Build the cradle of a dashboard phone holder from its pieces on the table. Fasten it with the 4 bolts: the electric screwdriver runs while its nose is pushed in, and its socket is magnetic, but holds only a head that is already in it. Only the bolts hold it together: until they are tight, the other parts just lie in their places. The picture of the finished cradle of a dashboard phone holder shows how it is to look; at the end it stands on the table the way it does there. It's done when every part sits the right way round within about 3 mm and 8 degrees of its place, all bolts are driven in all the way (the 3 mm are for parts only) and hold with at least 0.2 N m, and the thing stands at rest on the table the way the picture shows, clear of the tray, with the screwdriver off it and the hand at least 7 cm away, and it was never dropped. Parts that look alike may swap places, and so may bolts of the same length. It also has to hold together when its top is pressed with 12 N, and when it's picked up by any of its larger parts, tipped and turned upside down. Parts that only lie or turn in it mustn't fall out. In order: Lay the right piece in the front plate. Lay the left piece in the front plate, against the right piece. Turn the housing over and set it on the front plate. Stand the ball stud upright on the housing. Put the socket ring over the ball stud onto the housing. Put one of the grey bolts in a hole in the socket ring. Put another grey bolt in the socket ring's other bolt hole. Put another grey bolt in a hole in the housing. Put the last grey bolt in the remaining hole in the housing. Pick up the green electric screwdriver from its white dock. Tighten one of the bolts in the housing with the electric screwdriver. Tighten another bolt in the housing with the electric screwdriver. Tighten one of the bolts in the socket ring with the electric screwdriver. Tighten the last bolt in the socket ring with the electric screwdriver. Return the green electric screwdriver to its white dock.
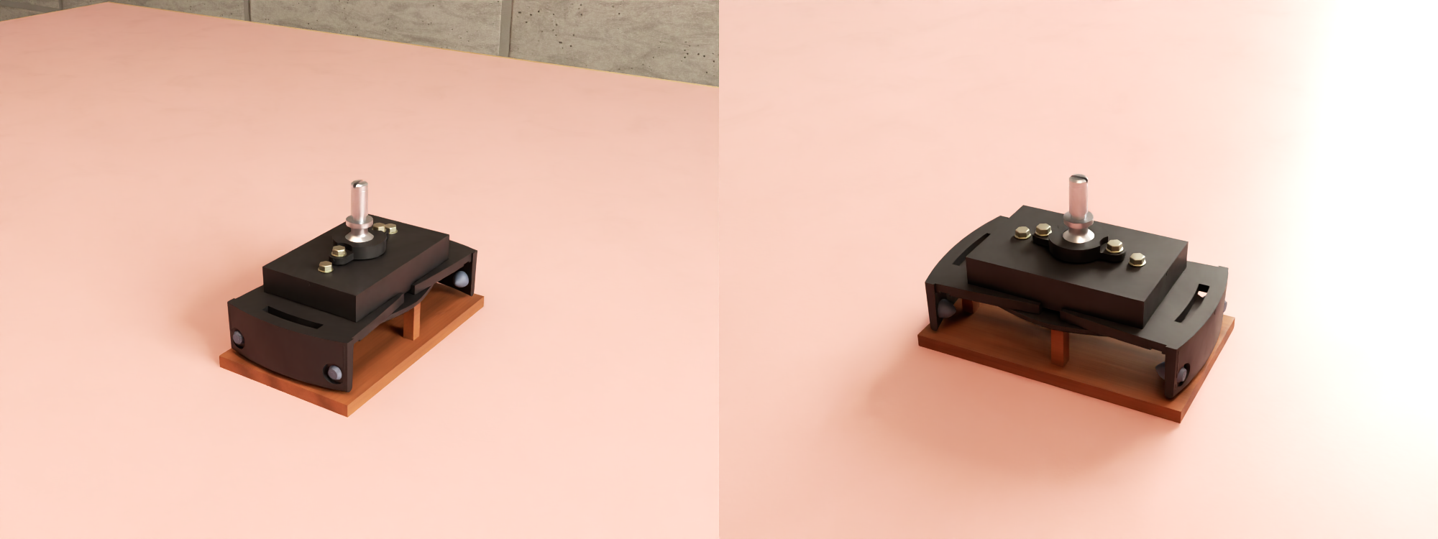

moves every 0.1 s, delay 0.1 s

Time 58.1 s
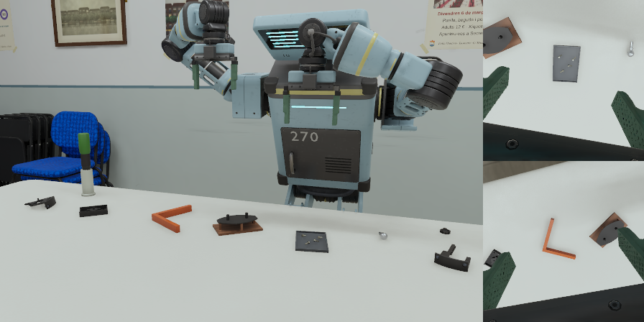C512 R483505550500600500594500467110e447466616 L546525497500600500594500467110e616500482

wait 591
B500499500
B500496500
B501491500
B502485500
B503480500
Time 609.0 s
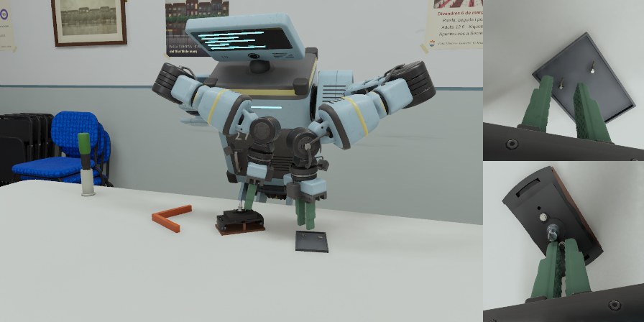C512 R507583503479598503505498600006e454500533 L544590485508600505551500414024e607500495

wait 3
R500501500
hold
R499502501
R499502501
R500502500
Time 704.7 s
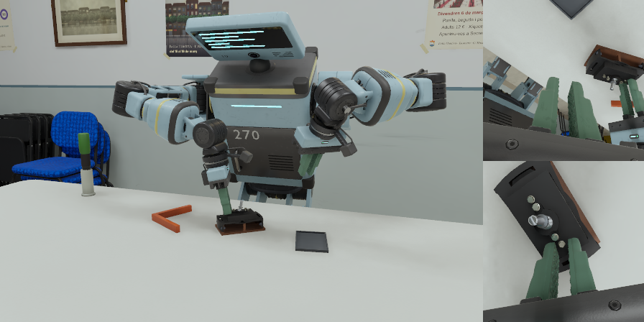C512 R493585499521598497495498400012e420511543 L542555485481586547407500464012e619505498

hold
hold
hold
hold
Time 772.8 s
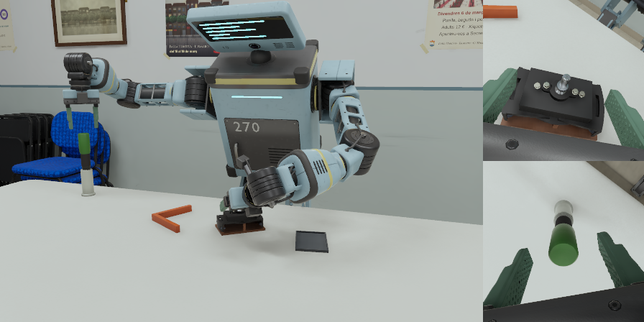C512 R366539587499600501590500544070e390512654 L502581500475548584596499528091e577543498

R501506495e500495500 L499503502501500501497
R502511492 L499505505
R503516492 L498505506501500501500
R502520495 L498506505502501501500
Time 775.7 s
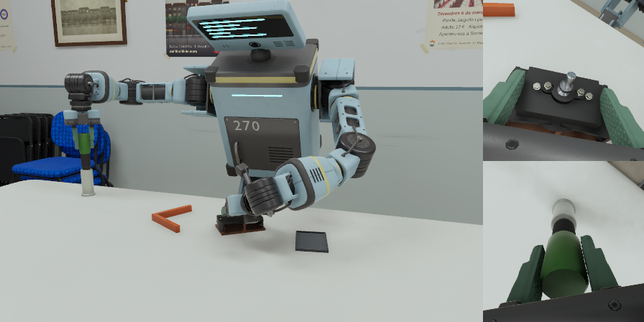C512 R367555583500600501590500544037e391511656 L501585503475546586596500528080e576546500

hold
hold
hold
hold
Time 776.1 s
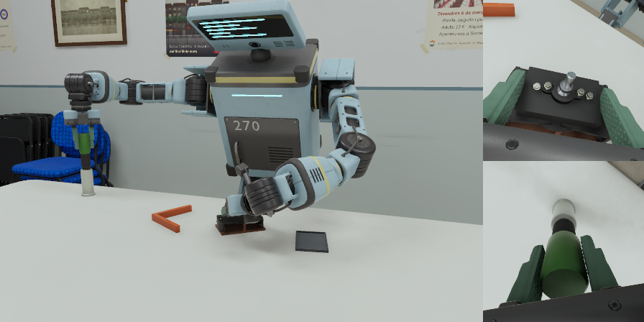C512 R367555583500600501590500544037e391511656 L501585503475546586596500528080e576546500

hold
hold
hold
hold
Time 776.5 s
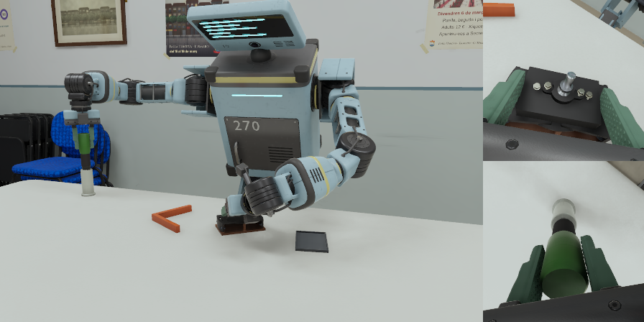C512 R367555583500600501590500544037e391511656 L501585503475546586596500528080e576546500

hold
hold
hold
hold
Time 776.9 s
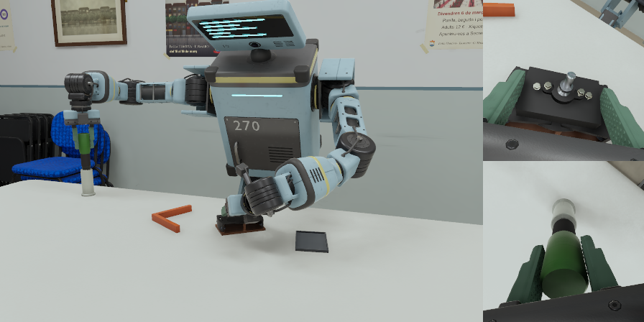C512 R367555583500600501590500544037e391511656 L501585503475546586596500528080e576546500

hold
hold
hold
hold
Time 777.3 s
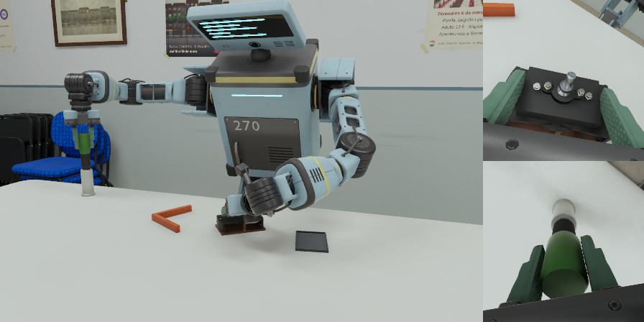C512 R367555583500600501590500544037e391511656 L501585503475546586596500528080e576546500

hold
hold
hold
hold
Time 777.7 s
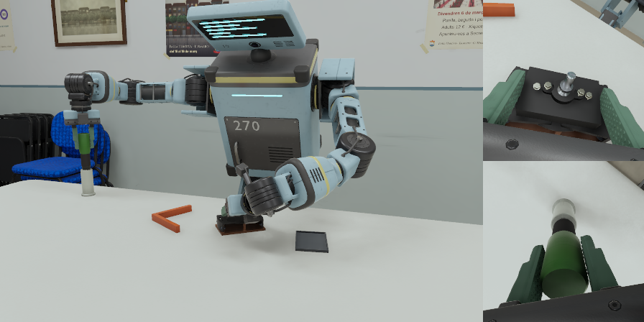C512 R367555583500600501590500544037e391511656 L501585503475546586596500528080e576546500

hold
hold
hold
hold
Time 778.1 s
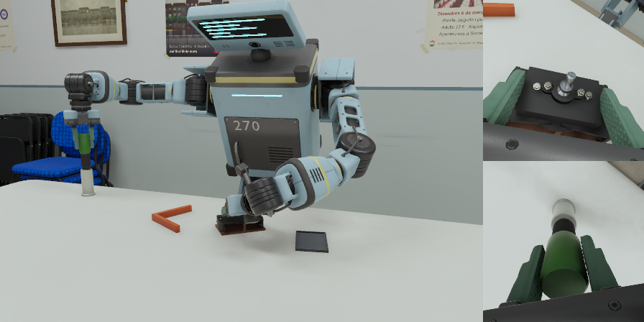C512 R367555583500600501590500544037e391511656 L501585503475546586596500528080e576546500

hold
hold
hold
hold
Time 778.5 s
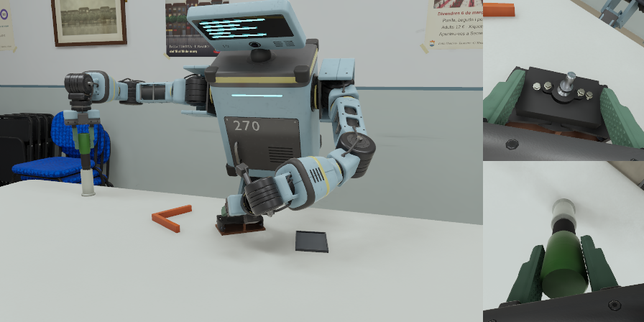C512 R367555583500600501590500544037e391511656 L501585503475546586596500528080e576546500

hold
hold
hold
hold
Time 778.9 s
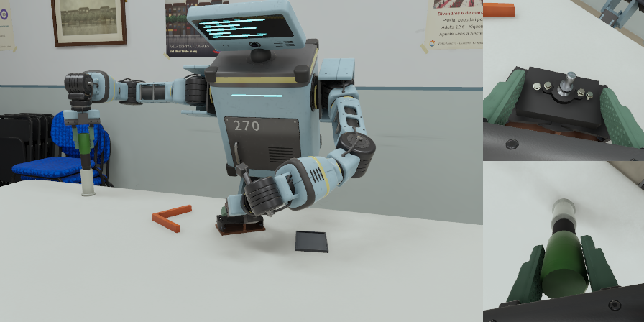C512 R367555583500600501590500544037e391511656 L501585503475546586596500528080e576546500

hold
hold
hold
hold
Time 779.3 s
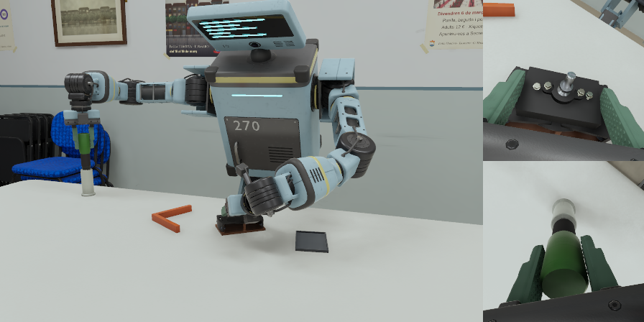C512 R367555583500600501590500544037e391511656 L501585503475546586596500528080e576546500

hold
hold
hold
hold
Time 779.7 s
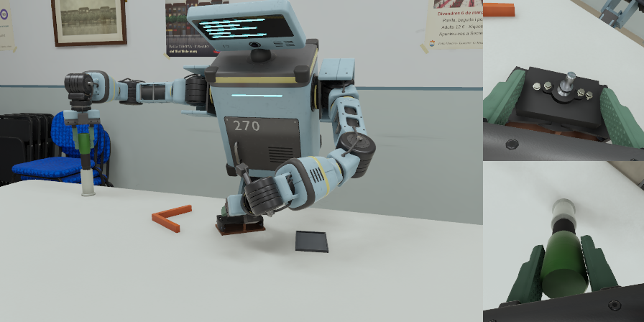C512 R367555583500600501590500544037e391511656 L501585503475546586596500528080e576546500

hold
hold
hold
hold
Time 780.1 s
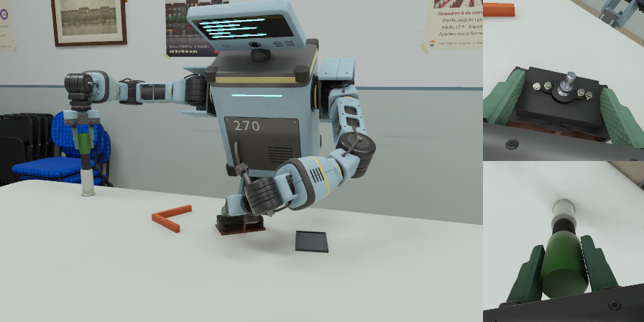C512 R367555583500600501590500544037e391511656 L501585503475546586596500528080e576546500

hold
hold
hold
hold
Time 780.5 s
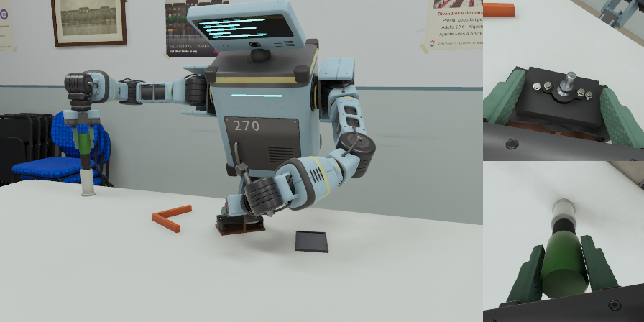C512 R367555583500600501590500544037e391511656 L501585503475546586596500528080e576546500

hold
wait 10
L501500499500499500500
L502500499500498500500
hold
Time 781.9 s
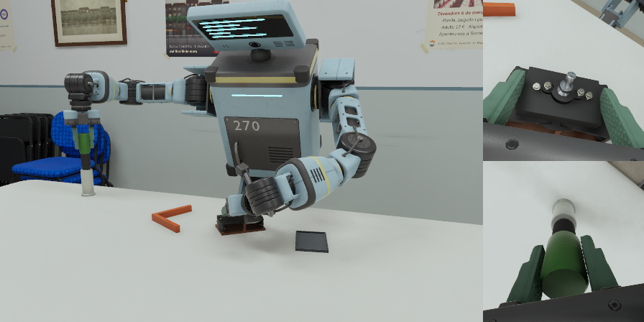C512 R367555583500600501590500544037e391511656 L501585503474546585596500529080e577546500

hold
hold
hold
hold
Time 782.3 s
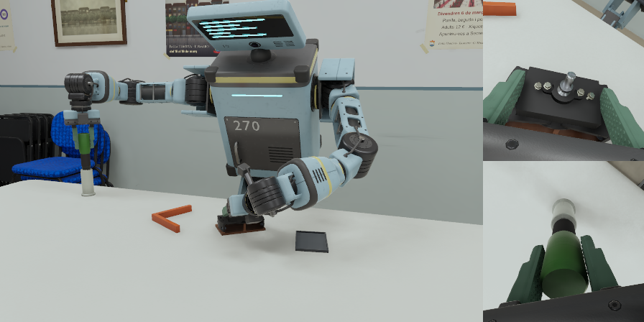C512 R367555583500600501590500544037e391511656 L501585503474546585596500529080e577546500

hold
hold
hold
hold
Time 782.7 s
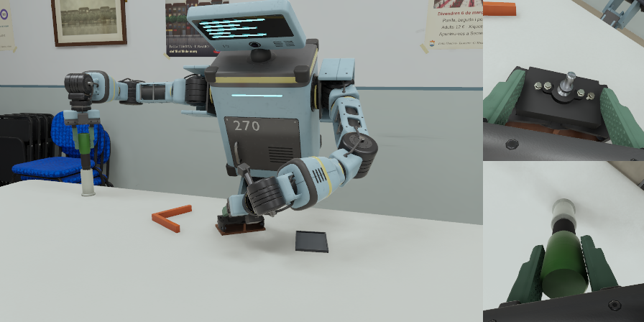C512 R367555583500600501590500544037e391511656 L501585503474546585596500529080e577546500

hold
hold
hold
hold
hold
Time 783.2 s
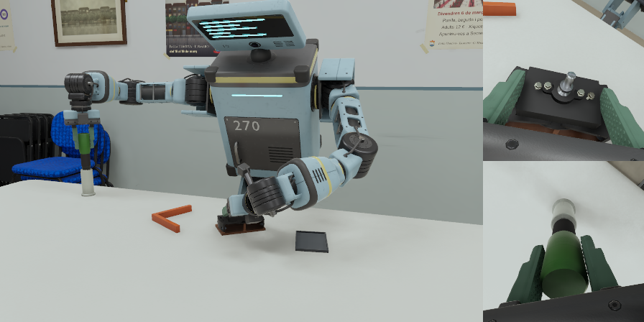C512 R367555583500600501590500544037e391511656 L501585503474546585596500529080e577546500

hold
hold
hold
hold
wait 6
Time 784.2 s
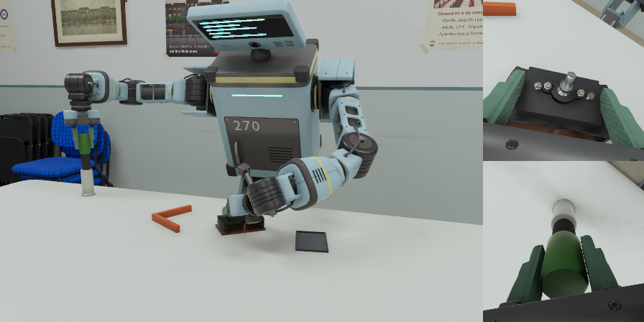C512 R367555583500600501590500544037e391511656 L501585503474546585596500529080e577546500

hold
hold
hold
hold
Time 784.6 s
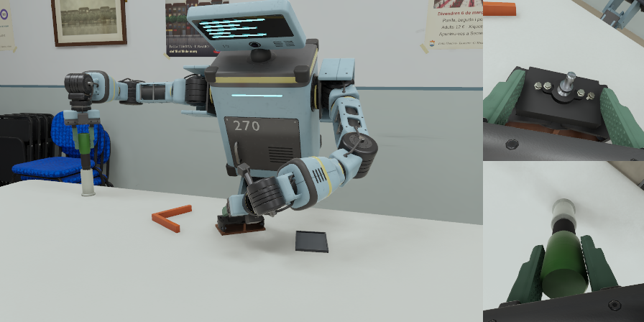C512 R367555583500600501590500544037e391511656 L501585503474546585596500529080e577546500

hold
hold
hold
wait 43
L499500500
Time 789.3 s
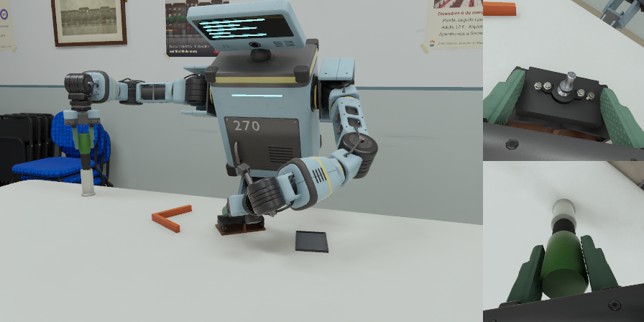C512 R367555583500600501590500544037e391511656 L501585503474546585596500529080e577546500

L498500500
hold
hold
hold
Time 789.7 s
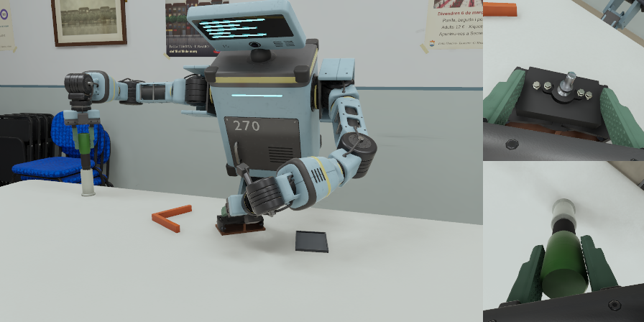C512 R367555583500600501590500544037e391511656 L501585503474546585596500529080e576546500

hold
hold
hold
hold
